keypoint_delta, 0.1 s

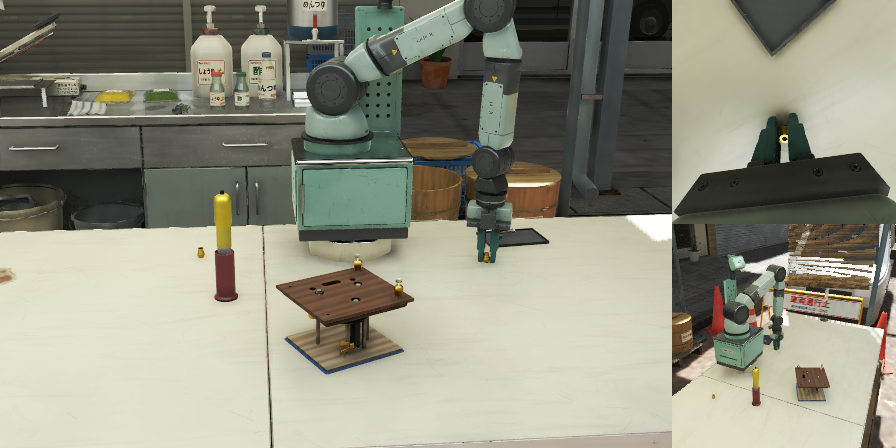R 344 695 1767, 0 100 0, 97 0 -25, 16. Camera 707, 0 33 94, 100 -1 0

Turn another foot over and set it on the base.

R499497492518500513487500521
